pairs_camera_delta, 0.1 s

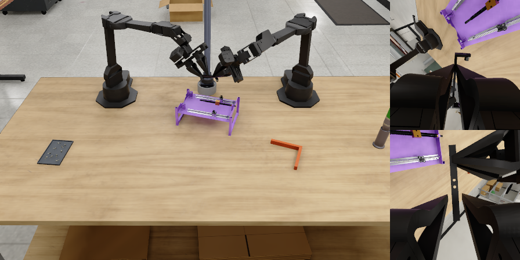R 36 -220 1327, 56 82 13, 71 -40 -58, 22. L 81 -224 1366, -72 40 57, 36 92 -18, 2. Camera 956, -1 -78 -63

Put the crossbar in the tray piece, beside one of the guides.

R: rotation rx=-0.1 ry=+0.1 rz=+0.1 grip=-21 | L: position x=+0 y=+0 z=+0 grip=-2
